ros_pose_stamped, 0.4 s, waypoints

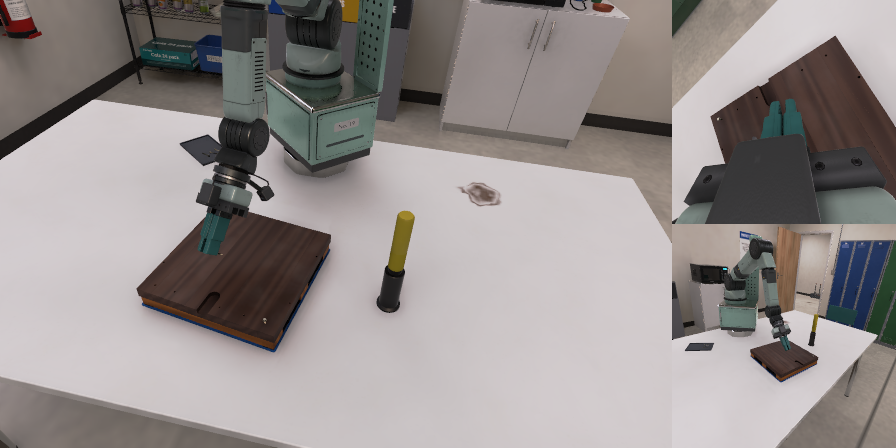R 444 326 118, 56 39 -73, 33 -92 -23, 6. Camera 597 930 684, -45 -62 -65, -83 55 5
pose: {position: {x: 0.4444, y: 0.3262, z: 0.1179}, orientation: {x: -0.922, y: -0.119, z: -0.327, w: 0.167}}
gripper: {position: 0.0061}

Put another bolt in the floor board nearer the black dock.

pose: {position: {x: 0.4491, y: 0.4418, z: 0.1206}, orientation: {x: -0.844, y: -0.327, z: -0.386, w: 0.177}}
gripper: {position: 0.0034}
